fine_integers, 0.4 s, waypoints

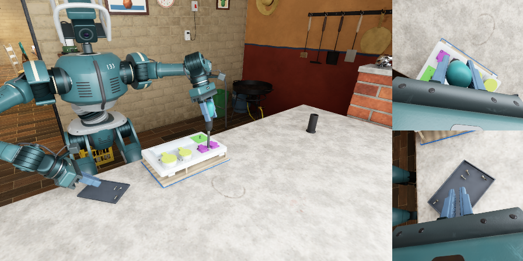R 464 -142 49, -1 70 -71, 100 1 0, 9. L 542 289 208, 32 12 -94, 35 -94 0, 34. Base. Camera 1163 -209 530, -74 51 -43, 57 82 -1
46410,-14166,4859,-17522,-17786,-7214,942,54186,28885,20811,-29839,-5469,-5343,3439,0,0,0

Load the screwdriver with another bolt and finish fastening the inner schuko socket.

46401,-14173,4859,-17522,-17786,-7215,971,54092,28905,20204,-29825,-5466,-5351,33,11,-20,0
